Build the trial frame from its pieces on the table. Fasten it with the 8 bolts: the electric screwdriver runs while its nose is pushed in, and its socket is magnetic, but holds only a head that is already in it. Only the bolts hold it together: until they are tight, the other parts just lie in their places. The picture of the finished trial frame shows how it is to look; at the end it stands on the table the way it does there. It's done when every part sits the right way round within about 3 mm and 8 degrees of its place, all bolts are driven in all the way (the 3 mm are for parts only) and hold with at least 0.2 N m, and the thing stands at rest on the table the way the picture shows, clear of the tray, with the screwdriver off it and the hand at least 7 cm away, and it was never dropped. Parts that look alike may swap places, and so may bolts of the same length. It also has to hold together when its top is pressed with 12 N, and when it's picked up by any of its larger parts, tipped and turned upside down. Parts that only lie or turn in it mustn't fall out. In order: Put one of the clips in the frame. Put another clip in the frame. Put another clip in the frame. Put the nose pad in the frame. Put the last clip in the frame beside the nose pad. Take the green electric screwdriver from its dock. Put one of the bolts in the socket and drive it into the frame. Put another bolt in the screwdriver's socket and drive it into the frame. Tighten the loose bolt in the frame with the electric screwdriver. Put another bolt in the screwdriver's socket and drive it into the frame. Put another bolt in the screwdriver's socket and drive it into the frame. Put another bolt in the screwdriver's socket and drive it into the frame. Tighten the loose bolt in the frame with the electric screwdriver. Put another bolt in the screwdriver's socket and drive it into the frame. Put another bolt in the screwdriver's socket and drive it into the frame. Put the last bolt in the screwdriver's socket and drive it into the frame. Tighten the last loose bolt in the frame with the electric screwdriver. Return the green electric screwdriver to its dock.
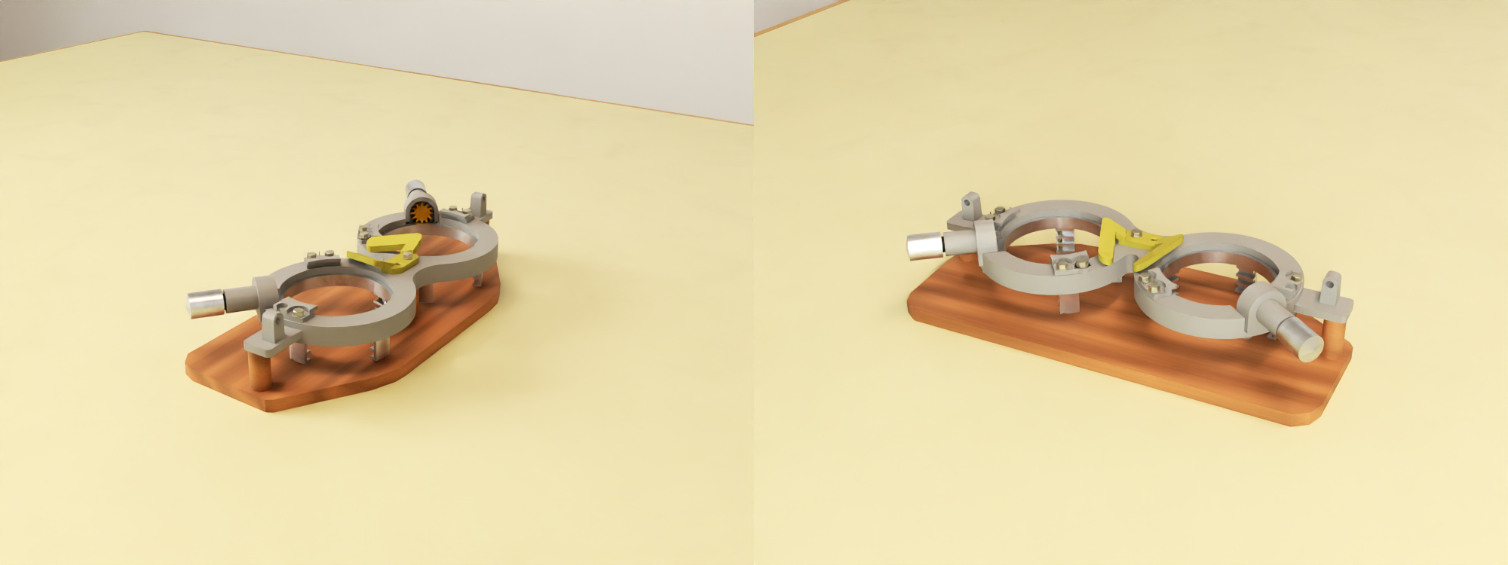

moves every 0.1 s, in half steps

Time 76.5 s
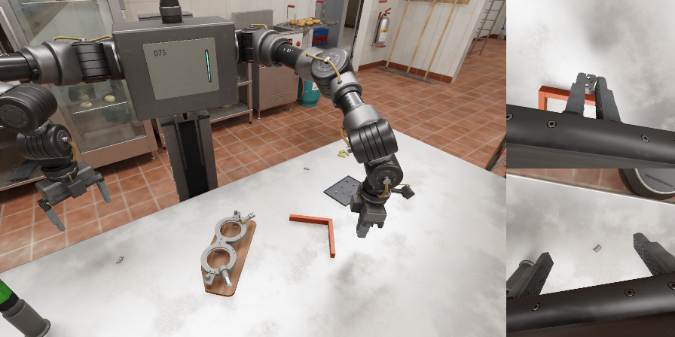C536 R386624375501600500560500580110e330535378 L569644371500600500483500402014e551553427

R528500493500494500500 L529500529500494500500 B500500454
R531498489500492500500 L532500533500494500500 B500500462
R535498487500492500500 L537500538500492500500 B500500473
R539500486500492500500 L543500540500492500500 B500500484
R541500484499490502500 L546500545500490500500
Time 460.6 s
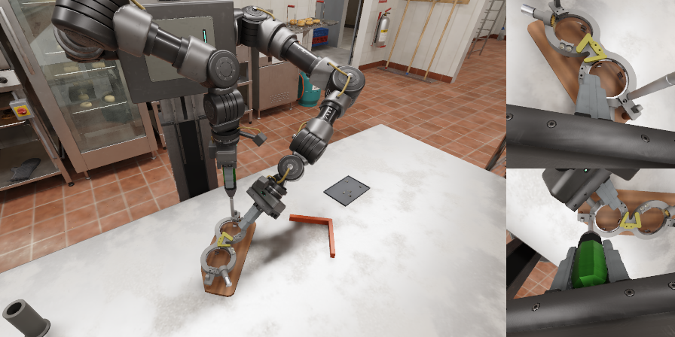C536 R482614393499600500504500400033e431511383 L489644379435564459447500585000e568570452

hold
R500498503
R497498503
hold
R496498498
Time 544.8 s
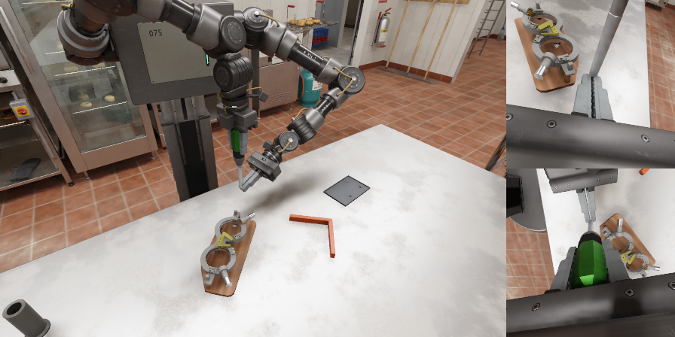C536 R488601414501600500572500431033e438498395 L488638414432541439433500574002e581580488

hold
hold
R497496500
R497496500500504500500
R499498498500518500500
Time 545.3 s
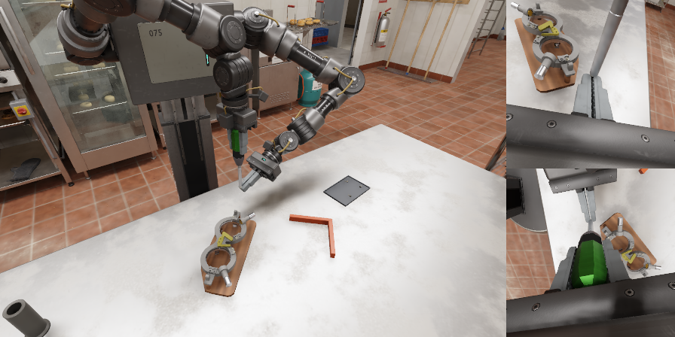C536 R487601413501600500570500429033e437498394 L488638414432541439433500574002e581580488

R500500500500536500500
R500498500500564500500
R500498500500590500500
R500498500500600500500e500518490
R500500500500600500500
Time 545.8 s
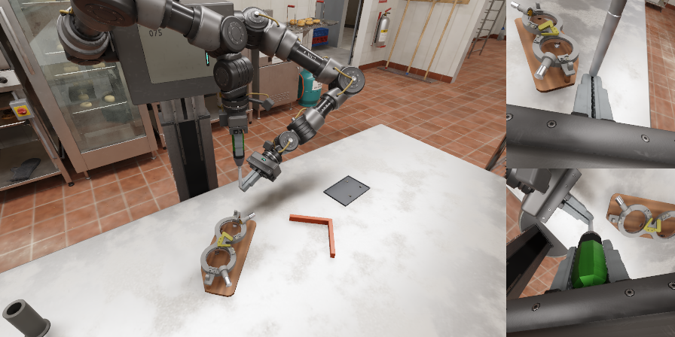C536 R488601413500600500506500400033e437502392 L488638414432541439433500574002e581580488

R500498500500602500500
R498498501500602500500
R500498500500598500500
R500498500500590500500e502514496
R500498500500572500500
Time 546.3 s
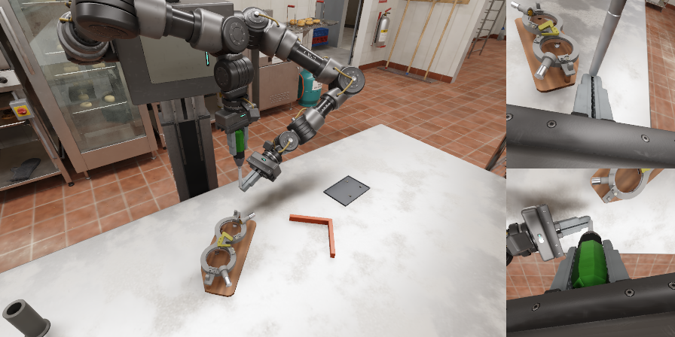C536 R488601413500600500425500433033e436508389 L488638414432541439433500574002e581580488

R500498503498550501500
R498498501498524501500
R498498501500508500500
hold
hold
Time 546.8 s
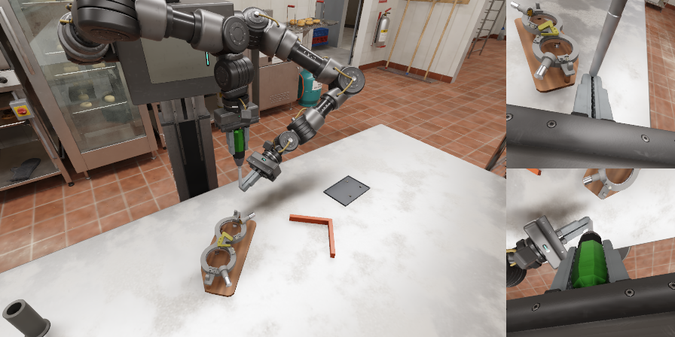C536 R488601413500600500415500447033e437509388 L488638414432541439433500574002e581580488

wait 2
R500496500
R498494501
R498490501
R500488503
R498484504
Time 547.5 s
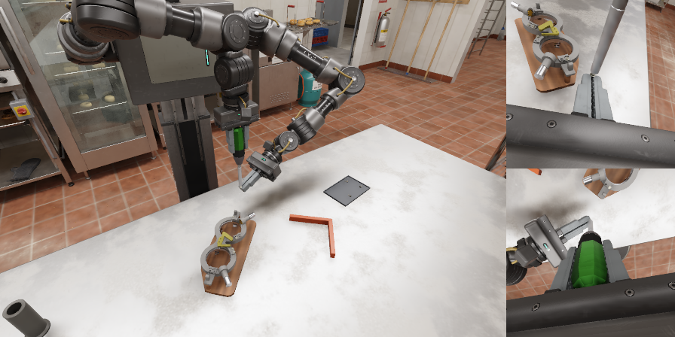C536 R488600413500600500416500447033e436508389 L488638414432541439433500574002e581580488

R497480505
R497480505
R497482505
R498486504
R498492504
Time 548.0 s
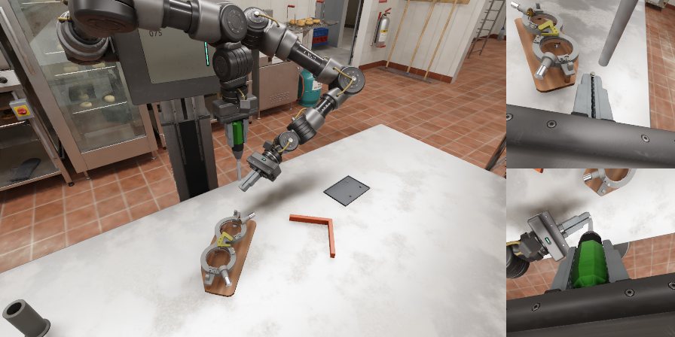C536 R487596415500600500416500446033e436505389 L488638414432541439433500574002e581580488

hold
hold
hold
hold
hold
hold
hold
hold
hold
R500496500
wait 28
R499502498
R500506497
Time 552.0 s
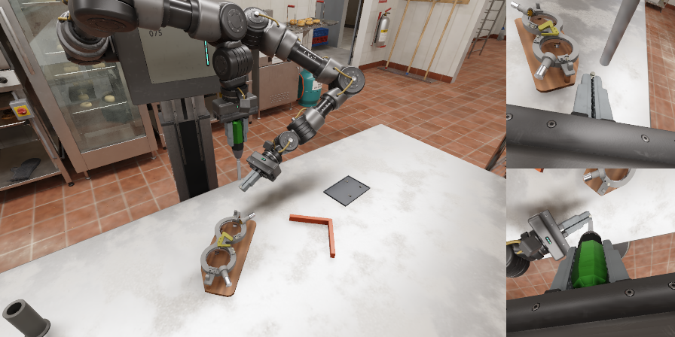C536 R487596415500600500416500446033e436505389 L488638414432541439433500574002e581580488

R502512493
R502516493
R502516493
R502514496
R502508499
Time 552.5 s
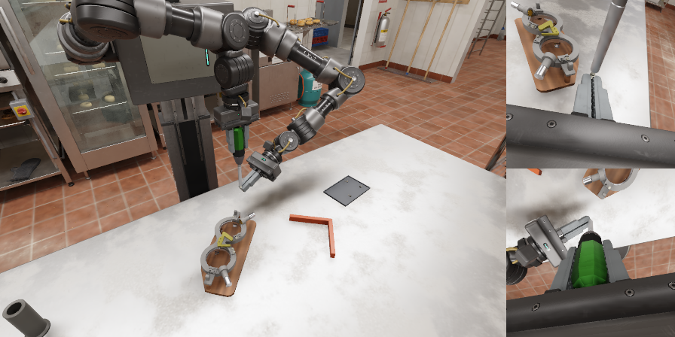C536 R488600413500600500415500447033e436509388 L488638414432541439433500574002e581580488

R500502500
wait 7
R498498501
R498500501
R498502501500494500500
R500504500500478500500
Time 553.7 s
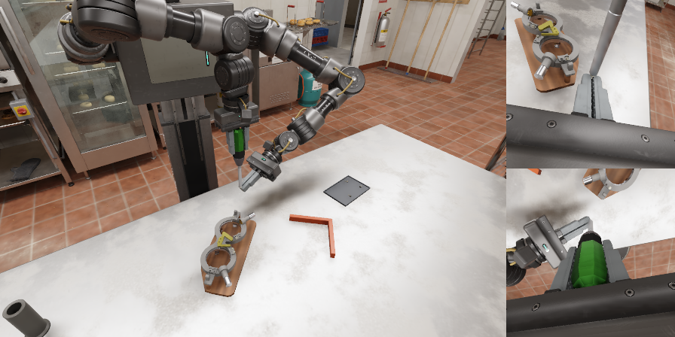C536 R488601413500600500416500445033e437509388 L488638414432541439433500574002e581580488

R500502500500454500500
R500500500500426500500
R500500500499406498500e502476512
R500498500499400498500
R500498500499400498500
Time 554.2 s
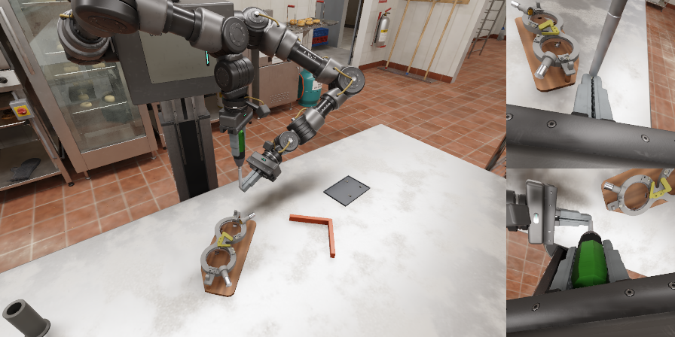C536 R488602413500600500463500407033e437505391 L488638414433541439433500574002e581580488

R500500500500400500500
R500498500500402500500
R500498500500404500500e502476514
R498496501499414498500
R498496501500436497500
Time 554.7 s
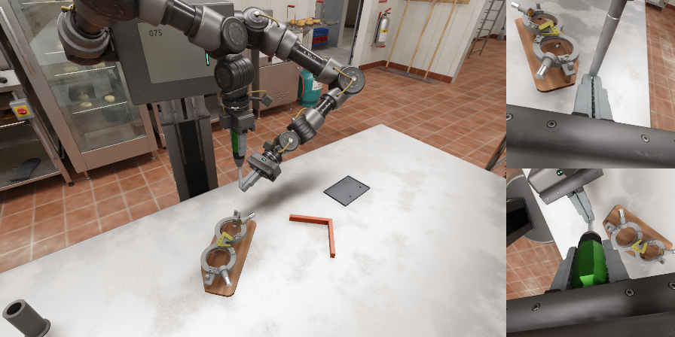C536 R488602413500600500557500418033e438499394 L488638414432541439433500574001e581580488

R500496500500456500500
R500496500500480500500
hold
hold
R500498500
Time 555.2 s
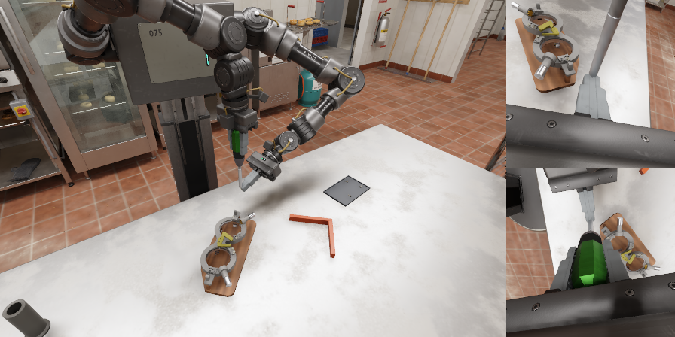C536 R488602413500600500572500431033e438498395 L488638414432540439433500574000e581580488

hold
hold
R500500500
R501498502
R500498500500514500500
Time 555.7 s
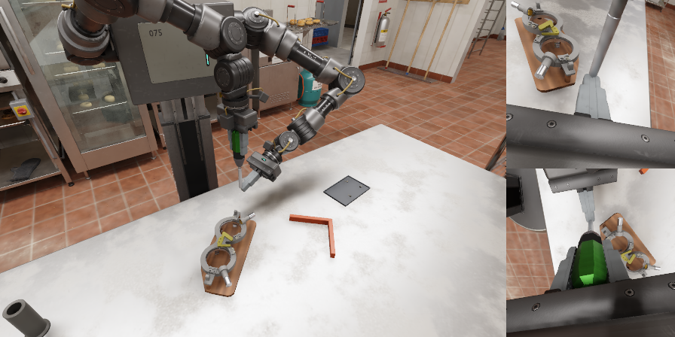C536 R488602413500600500572500431033e438498395 L488638414432541439433500574000e581580488

R500500500500532500500
R500500500502560499500
R500500500499586498500e497514490
R499498498499598498500
R500498500499600498500
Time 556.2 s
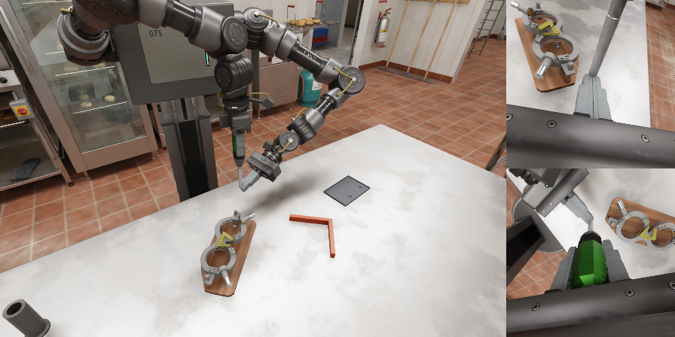C536 R488602413500600500519500402033e437502392 L488638414432541439433500574000e581580488

R500500500500602500500
R500500500500604500500
R500500500499598498500
R500500500500594500500e501516492
R500498500500574500500
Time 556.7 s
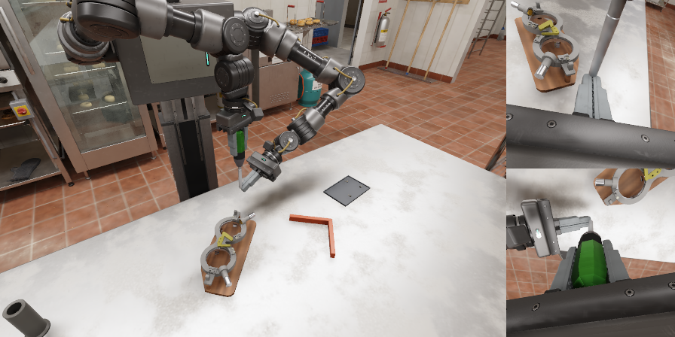C536 R488602413500600500432500426033e437508389 L488638414432541439433500574000e581580488

R500500503499556498500
R500498503500530500500
hold
R500498500
hold
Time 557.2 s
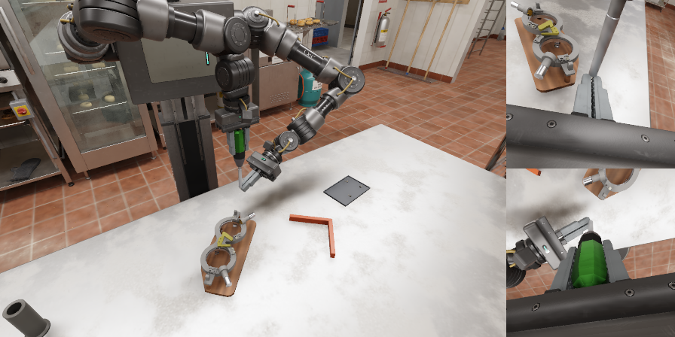C536 R488602413500600499416499446033e437509389 L488638414432541439433500574002e581579488

hold
hold
hold
R500496500
R498492501
R498486501
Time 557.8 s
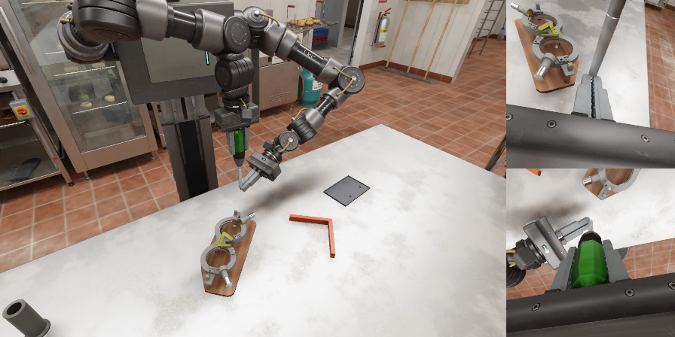C536 R488601413500600499416499446033e437509388 L488638414432540439433500574002e581579488

R498482504
R498478507
R497478505
R497480505
R498486504
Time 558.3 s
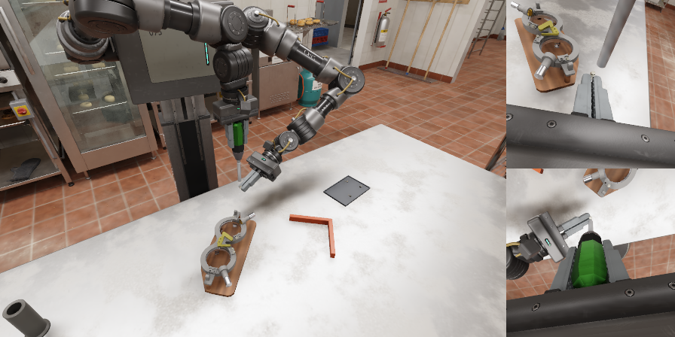C536 R487597414500600500416500446033e436506389 L488638414432541439433500574002e581579488

R497488503
hold
hold
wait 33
R500500500
R500504500
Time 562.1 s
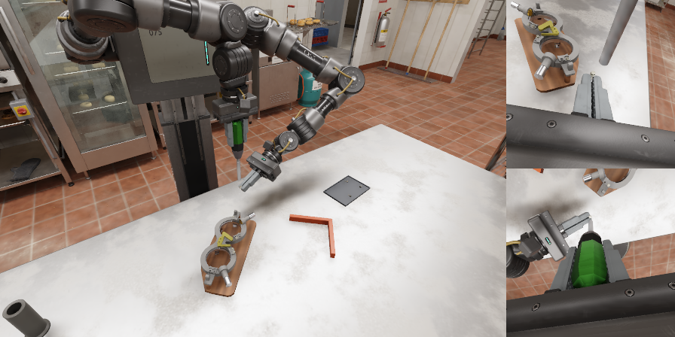C536 R487596415500600500416500446033e436505389 L488638414432541439433500574002e581579488

R502510496
R502514493
R502516493
R501514494
R500508497
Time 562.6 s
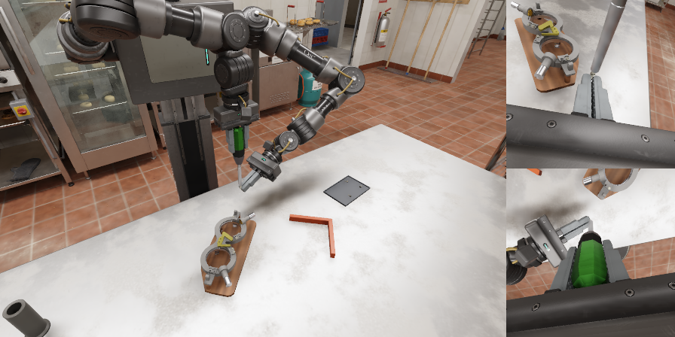C536 R488600413500600500416500446033e436508388 L488638414432541439433500574002e581579488

R500504500
hold
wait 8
R500500500
R500502500500496500500
R498502501500482500500
